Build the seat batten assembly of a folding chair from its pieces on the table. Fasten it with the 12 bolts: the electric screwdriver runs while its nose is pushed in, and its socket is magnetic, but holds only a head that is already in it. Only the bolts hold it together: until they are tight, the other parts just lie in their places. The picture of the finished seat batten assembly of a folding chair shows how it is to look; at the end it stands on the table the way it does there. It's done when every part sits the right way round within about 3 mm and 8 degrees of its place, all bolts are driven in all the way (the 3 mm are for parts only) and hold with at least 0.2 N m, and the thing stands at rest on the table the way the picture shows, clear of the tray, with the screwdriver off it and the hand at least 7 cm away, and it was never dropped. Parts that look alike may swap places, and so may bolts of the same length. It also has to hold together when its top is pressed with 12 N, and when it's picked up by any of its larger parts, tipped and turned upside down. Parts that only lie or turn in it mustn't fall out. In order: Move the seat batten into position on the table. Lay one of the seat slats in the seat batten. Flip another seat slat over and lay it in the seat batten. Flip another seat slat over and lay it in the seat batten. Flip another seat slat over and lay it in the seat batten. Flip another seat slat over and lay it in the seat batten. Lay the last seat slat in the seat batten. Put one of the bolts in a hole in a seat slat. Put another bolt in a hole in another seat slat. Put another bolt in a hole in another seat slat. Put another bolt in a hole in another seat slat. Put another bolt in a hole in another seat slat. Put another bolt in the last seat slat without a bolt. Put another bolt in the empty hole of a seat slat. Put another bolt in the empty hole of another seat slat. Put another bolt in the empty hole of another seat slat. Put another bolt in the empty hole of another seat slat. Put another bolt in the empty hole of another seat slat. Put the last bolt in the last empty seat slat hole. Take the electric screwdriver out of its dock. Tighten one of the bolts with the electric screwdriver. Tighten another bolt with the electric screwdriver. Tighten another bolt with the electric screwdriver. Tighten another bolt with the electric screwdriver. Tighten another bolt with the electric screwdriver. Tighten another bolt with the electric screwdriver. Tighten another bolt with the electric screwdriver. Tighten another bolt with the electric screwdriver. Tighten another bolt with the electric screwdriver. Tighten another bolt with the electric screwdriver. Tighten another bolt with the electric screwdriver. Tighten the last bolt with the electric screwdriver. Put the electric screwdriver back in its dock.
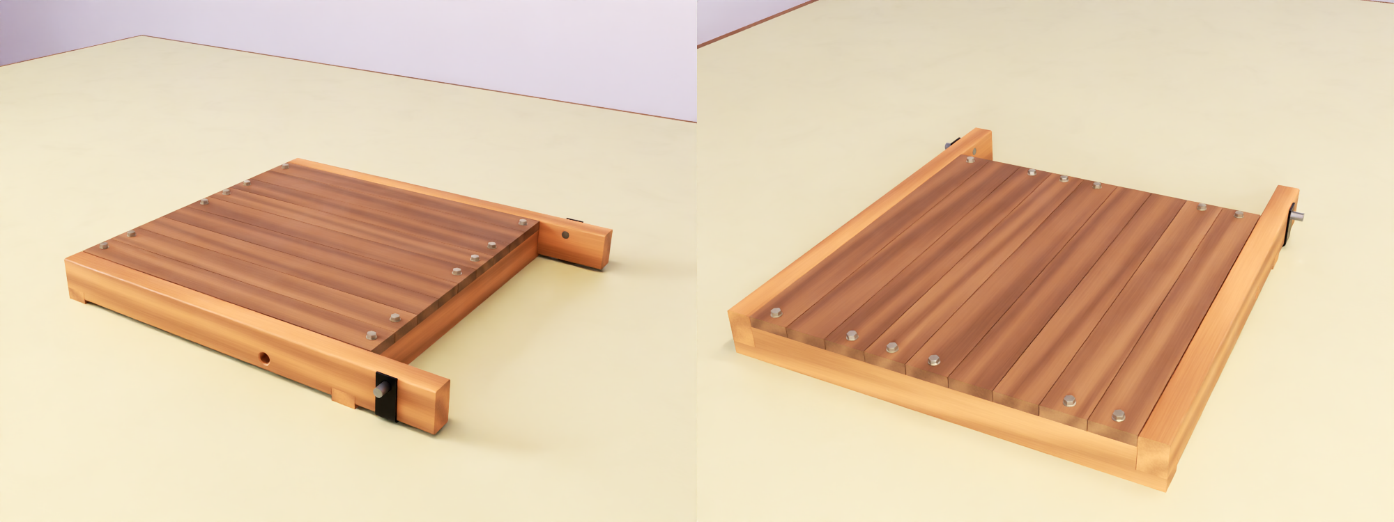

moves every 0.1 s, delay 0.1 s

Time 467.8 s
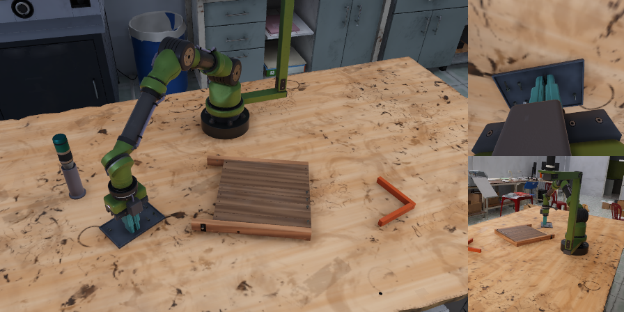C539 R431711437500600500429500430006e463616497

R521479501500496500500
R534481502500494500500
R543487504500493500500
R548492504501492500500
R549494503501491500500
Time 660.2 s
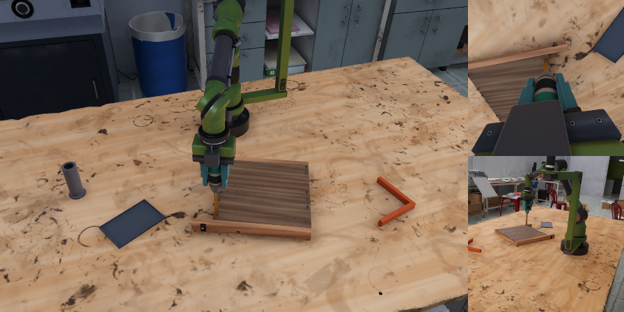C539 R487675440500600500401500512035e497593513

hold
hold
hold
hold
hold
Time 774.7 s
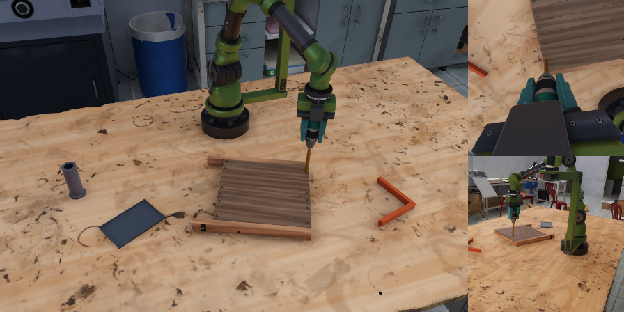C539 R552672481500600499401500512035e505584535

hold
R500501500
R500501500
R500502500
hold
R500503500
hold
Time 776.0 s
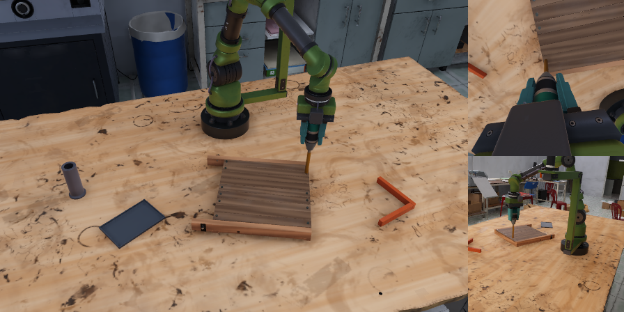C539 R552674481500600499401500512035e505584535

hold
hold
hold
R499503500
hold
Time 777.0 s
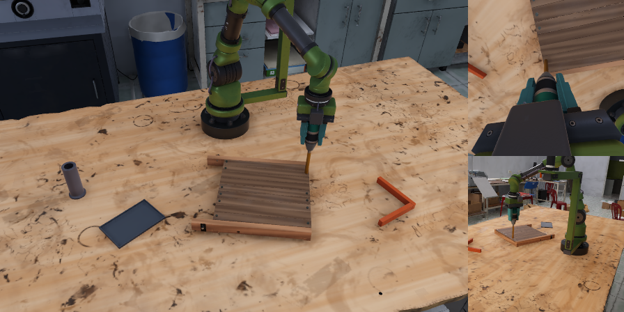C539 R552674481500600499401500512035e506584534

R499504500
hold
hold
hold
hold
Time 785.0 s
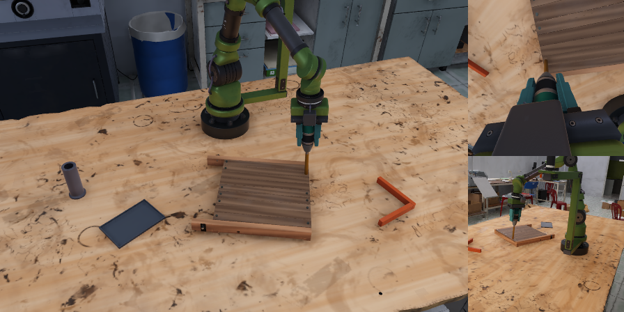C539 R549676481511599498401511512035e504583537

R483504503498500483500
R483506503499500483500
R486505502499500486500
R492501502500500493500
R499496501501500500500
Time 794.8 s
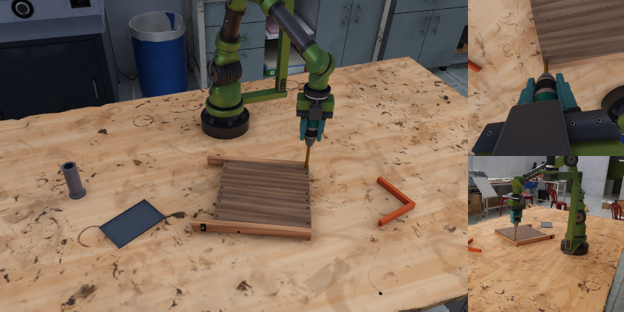C539 R553676488500600499401500512035e504583539

R482503503498500482500
R483505503498500483500
R483506503499500483500
R487505502499500487500
R493501502500500494500
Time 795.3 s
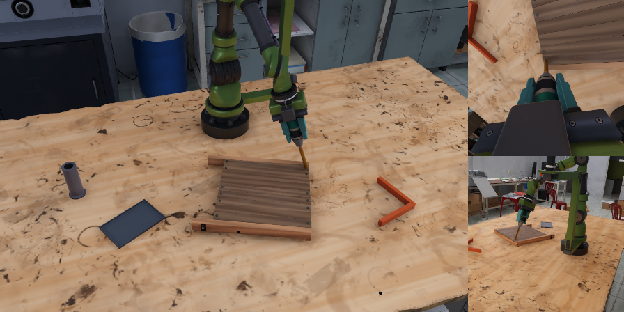C539 R544677489532595494406532511035e494581550

R499496501501500500500
R505492500501499505500
R510488499501499509500
R513486499502500513500
R507488499501501513500
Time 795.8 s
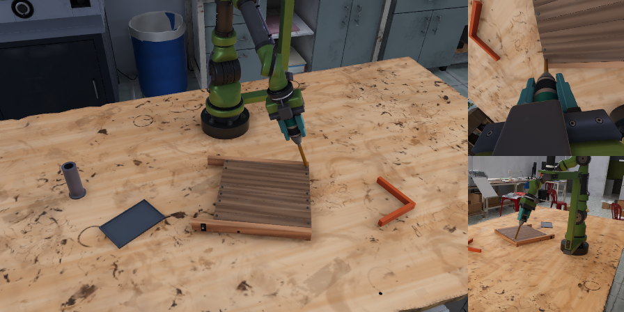C539 R543675489533594495406534511035e494580551

R490493500500500508500
R473497502501500505500
R459499503501500505500
R452498504501500506500
R449498505501500506500
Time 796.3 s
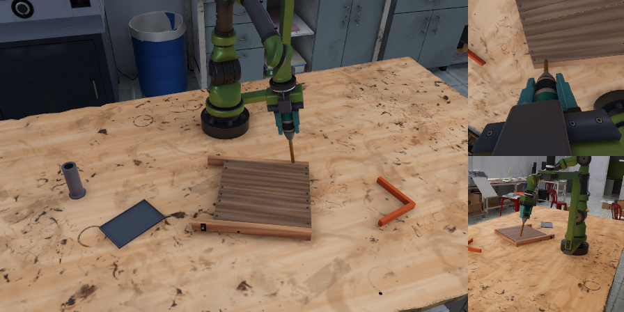C539 R535671490517598497402518512035e493580554

R449498505501500506500
R449498505501500507500
R450498504501500507500
R451499504501500506500
R458499504500500505500
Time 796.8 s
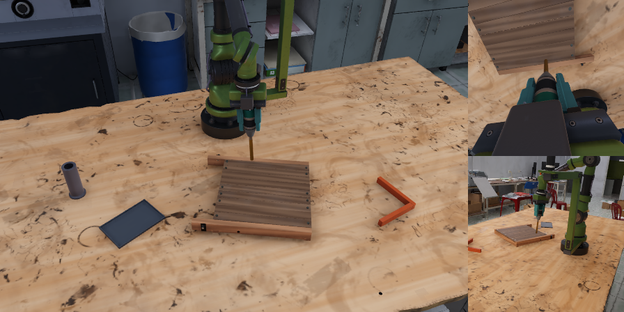C539 R508671492506600498401506512035e490581563

R470498503500500504500
R483498502
R493499500
R498500500500500501500
hold
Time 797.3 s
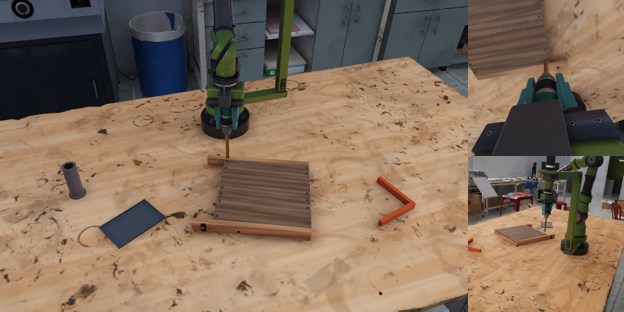C539 R494670494501600499401501512035e489581566

hold
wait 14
R500500500
R500502502
R500504503
R500504501
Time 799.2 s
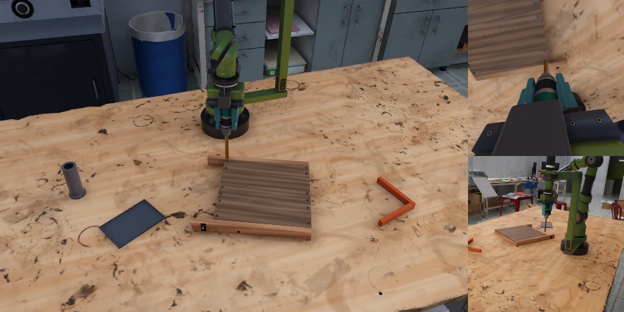C539 R494671494500600499401500512035e490581566

R500505500
R500505500
R500505501
R500504500
R500505500
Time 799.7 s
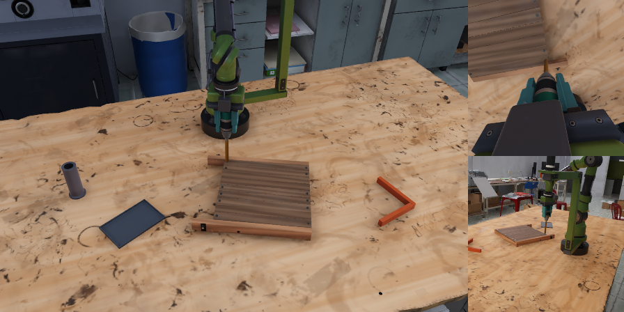C539 R494674495500600499401500512035e490581564

hold
R500502500
hold
R501503500
hold
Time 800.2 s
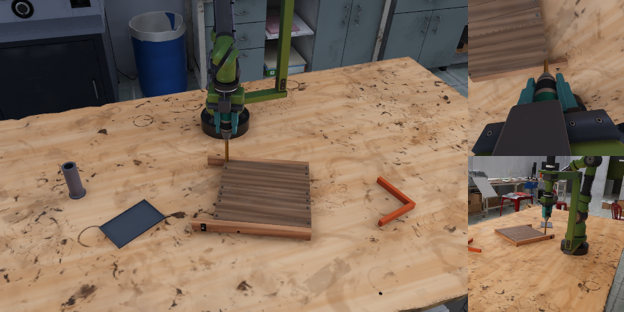C539 R494675495500600499401500512035e490581564

hold
hold
R500503500
hold
hold
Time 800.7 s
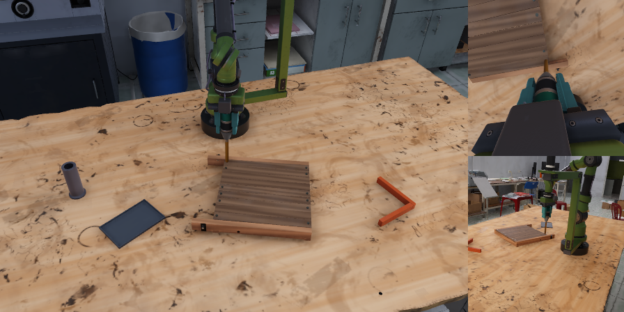C539 R494675495500600499401500512035e490581564

hold
R500503501
hold
hold
R501503500
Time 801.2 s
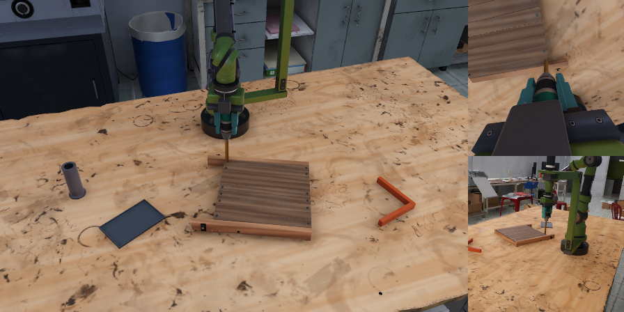C539 R494675495500600499401500512035e490581564

hold
R500503500
hold
hold
hold
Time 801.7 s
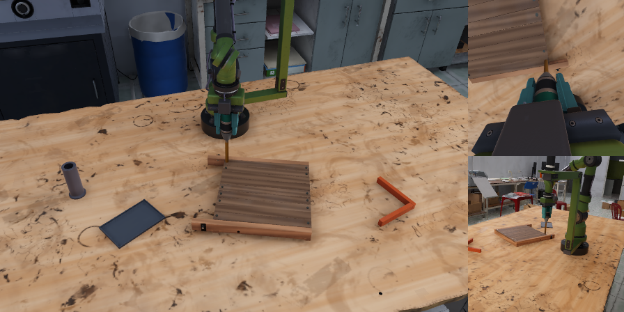C539 R494675495500600499401500512035e490581563

hold
hold
hold
R500503500
hold
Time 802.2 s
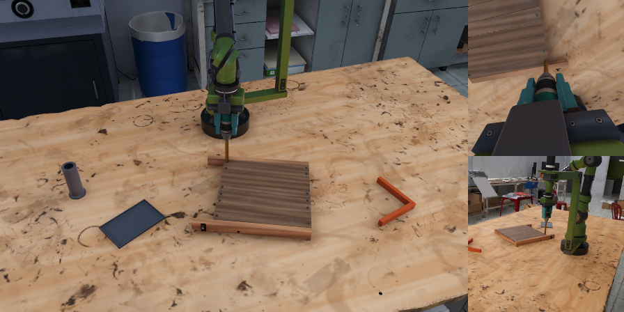C539 R494675495500600499401500512035e490581563

hold
hold
hold
hold
hold
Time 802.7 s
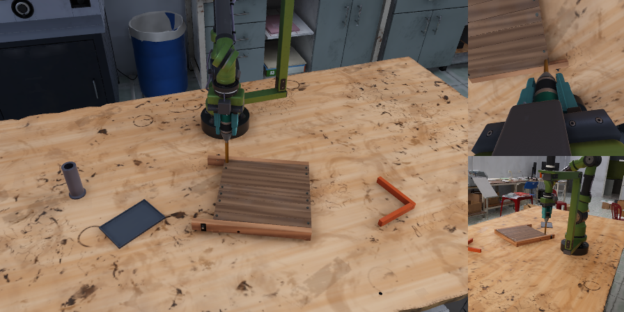C539 R494676495500600499401500511035e490581563

hold
hold
R500503500
hold
hold
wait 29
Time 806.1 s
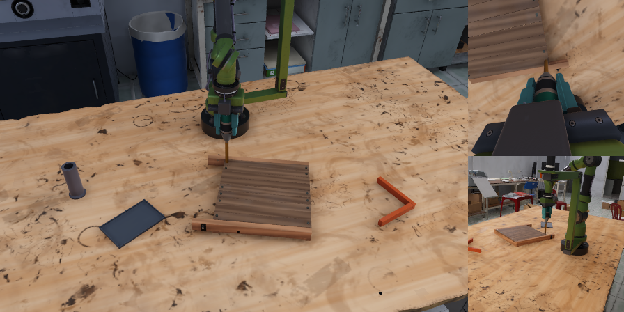C539 R494676495500600499401500512035e490581563

hold
hold
hold
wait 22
R502502500500499502500
R509501500501499508500
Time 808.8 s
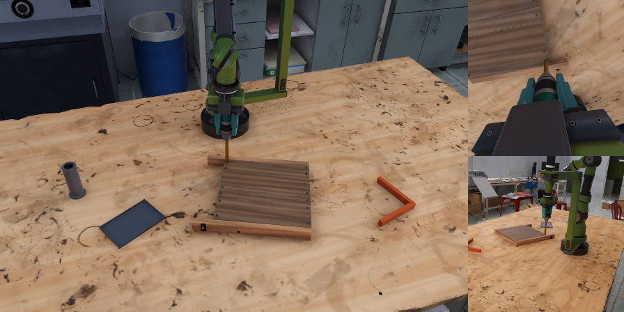C539 R494676495500600499401500512035e490581563

R515501499501500515500
R518502499502500518500
R518504498502500517500
R517506498502500517500
R515505499502500515500
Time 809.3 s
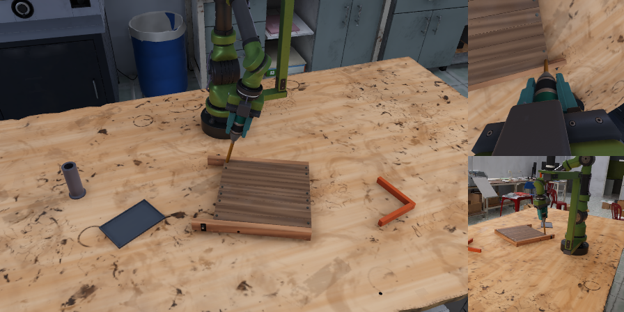C539 R501676494474596502404474511035e493580555

R509502499501500509500
R503497500500500502500
R497491500499500496500
R492487501499500492500
R488486501499500488500
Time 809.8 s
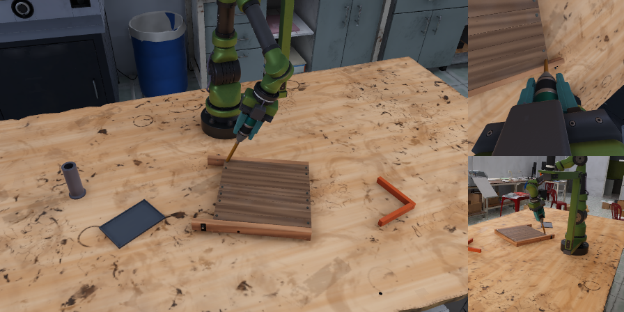C539 R505676493462593503408462511035e495581549

R487487501499500487500
R492492501499500492500
hold
hold
hold
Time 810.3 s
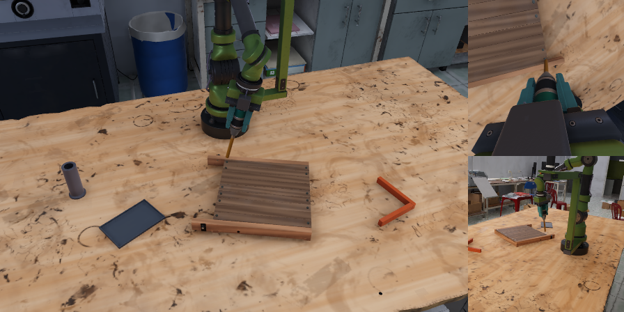C539 R500671494478597502403478512035e492581559

hold
R500497500
R500491499
R497484498500501500500
R488476498500503499500
R477473496500505499500
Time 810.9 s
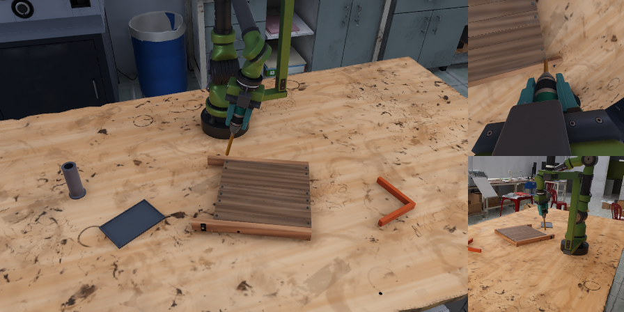C539 R500668493477597502403477512035e491581561

R465478493500507498500
R456485491500508498500
R452491490500508498500
R451495490500509498500
R450497490500510498500
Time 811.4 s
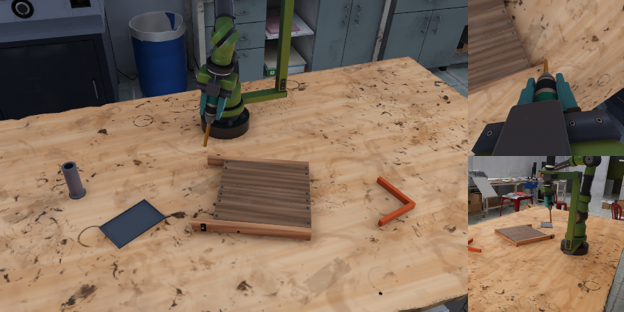C539 R480658490482598504405482524035e491581562

R450497490499510498500
R451496489499510498500
R452496489499510498500
R451496489499510498500
R451496489498510498500
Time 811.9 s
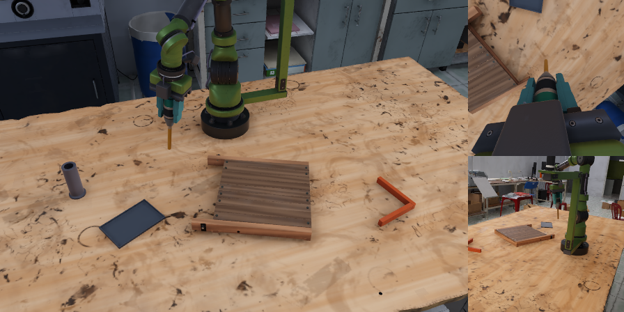C539 R456656485488599507410486540035e489581550

R451496489498511497500
R452496489498511498500
R452496489498510498500
R451496489497510498500
R451496488497510499500
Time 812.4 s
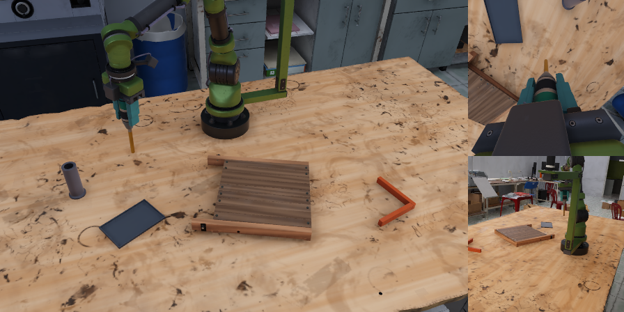C539 R427654479494600505420492559035e482585532

R451496488498509499500
R451497488498509499500
R452498489497509499500
R458498490497507500500
R464499492498506500500
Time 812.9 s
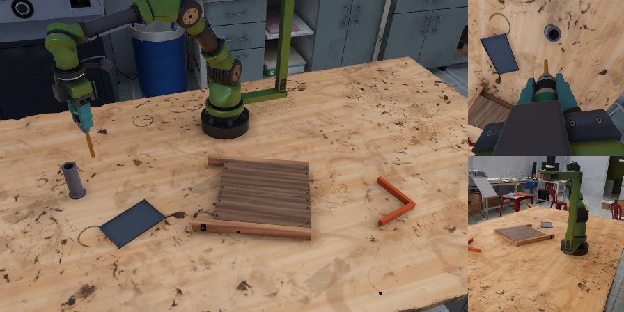C539 R400653473498600502432498573035e465597516

R472500493499505500500
R480502495499503500500
R489504496499502500500
R495505498
R498503499e500503496
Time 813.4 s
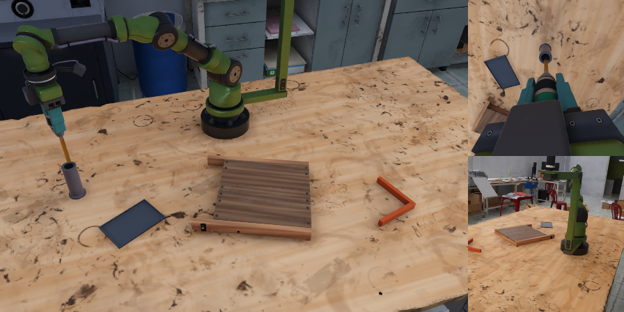C539 R386653471499600500437499578035e452608512

hold
hold
hold
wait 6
R500501500
R500507500
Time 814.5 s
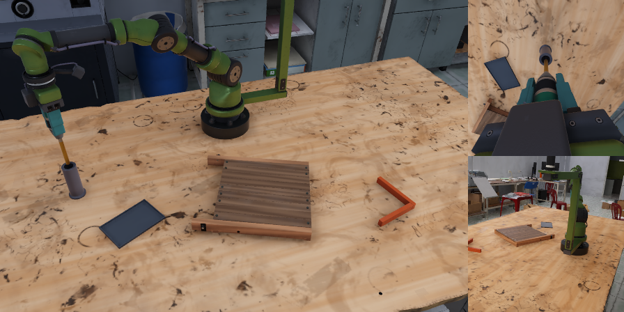C539 R385655470499600500438499578035e452609511

R500515500
R500524500
R500530500
R500533500
R500531500
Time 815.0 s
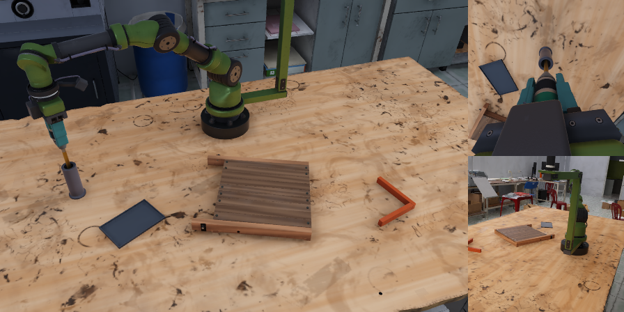C539 R385665470499600500438499578035e453608510

R500526500
R500520500
R500514500
R501510500
R501507500
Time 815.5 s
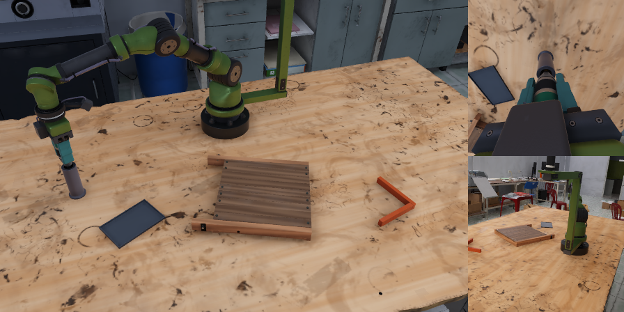C539 R385679470499600500437499578035e453610508

R500506500
hold
hold
hold
hold
Re497498504
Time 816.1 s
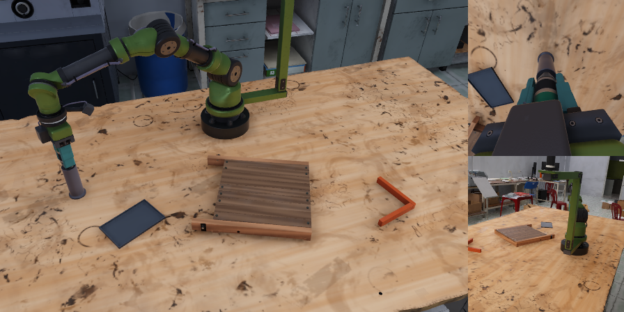C539 R385681470499600500438499578035e453611507

R500500500500500499523
hold
hold
hold
hold
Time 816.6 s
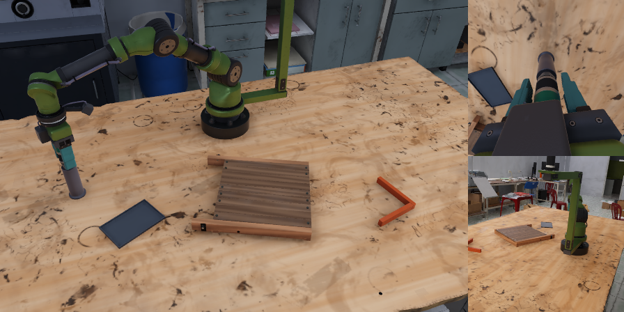C539 R385681470499600499438500578052e452610509

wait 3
R500499500
R501495500
R501487500
R500476500
R499467500
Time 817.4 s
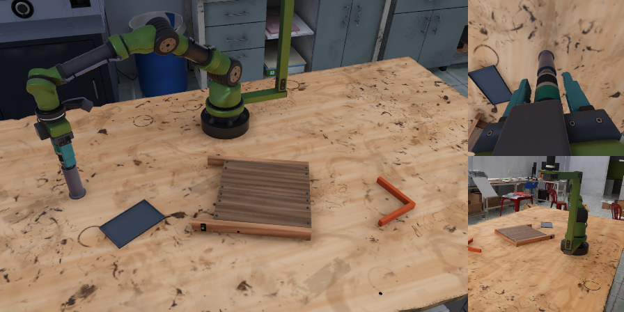C539 R386677470499600500438500578058e452610509

R500463500
R500463500
R500467500
R500474500
R500483500
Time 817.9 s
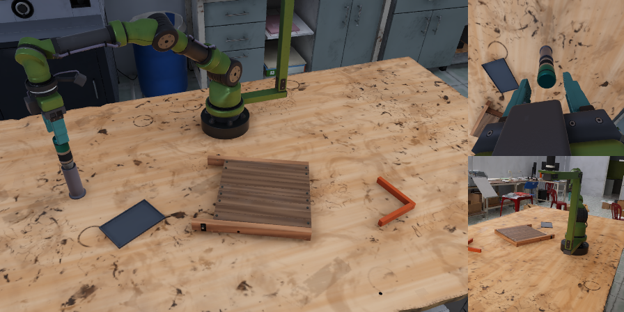C539 R386659470499600499438500578058e452608511

R500491500
R500497500
R500499500
hold
hold
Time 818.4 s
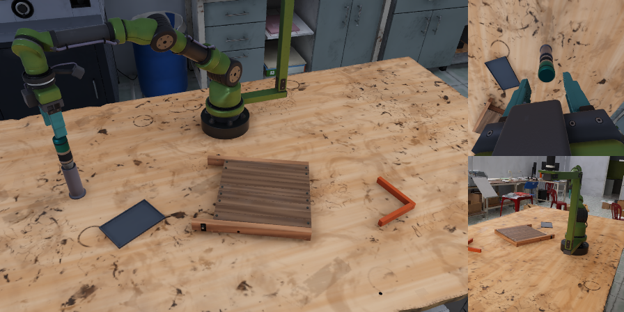C539 R386655470499600500438500578058e451609512

hold
hold
hold
hold
hold
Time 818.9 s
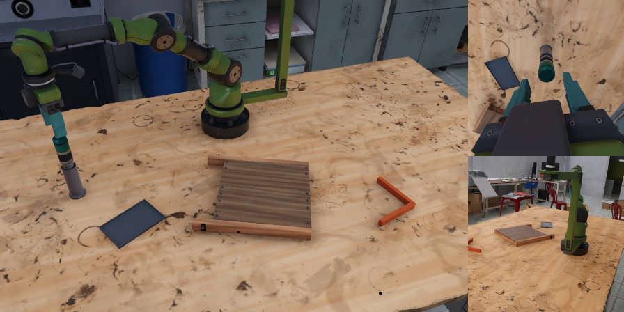C539 R386655470499600500438500578058e451609512

done
